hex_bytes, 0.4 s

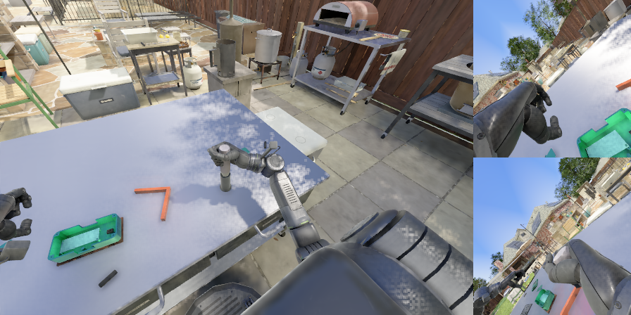R -78 402 377, -83 -9 -55, -53 -18 83, 0, tips 35 62 104, 20 35 76, 5 35 76, -9 30 73, -21 29 72. L -485 414 193, -25 88 40, 28 46 -84, 13, tips 17 -27 106, 17 -66 108, 6 -43 74, -10 -40 66, -22 -39 60. Base. Head -32 43. Camera 601, 2 72 69, 100 -3 0

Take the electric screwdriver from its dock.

AA786C831800800800FFF8008008008008008008008008008008008008008008007BF8D18687438187B1FFF8097CF7E880B8297DB8008007DE7FF7FE7E480D8007DE8007FC7FE800800
